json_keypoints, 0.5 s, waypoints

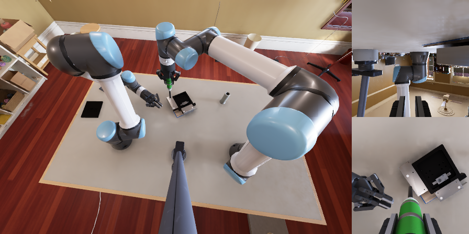R 382 107 294, 2 0 -100, 0 -100 0, 31. L 330 189 88, -50 -86 -13, 87 -50 1, 12. Camera -100 7 842, 42 5 -91, 12 -99 0
{"right": {"points": [379.8, 107.2, 414.1, 382.2, 132.8, 294.1, 382.1, 81.7, 294.1]}, "left": {"points": [389.7, 291.7, 103.9, 344.1, 180.7, 88.2, 316.4, 196.7, 88.0]}}

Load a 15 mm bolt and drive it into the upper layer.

{"right": {"points": [418.3, 68.0, 362.4, 421.0, 77.8, 242.4, 420.9, 57.5, 242.5]}, "left": {"points": [423.8, 357.1, 120.1, 378.6, 249.0, 90.1, 353.7, 263.8, 88.6]}}
